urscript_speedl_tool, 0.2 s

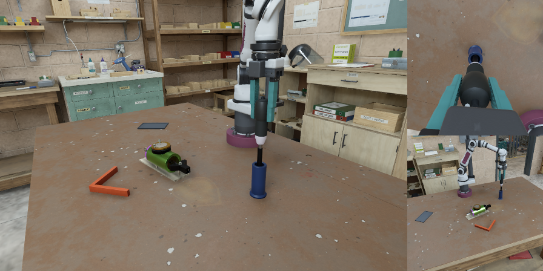R 143 173 600, 0 100 0, -67 0 74, 38. Camera 408, -1 35 94, 100 3 0

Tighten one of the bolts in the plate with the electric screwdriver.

speedl(in_tool([0.052, 0.063, -0.100, 0.00, -0.01, 0.22]), a=5)
rq_move(165)
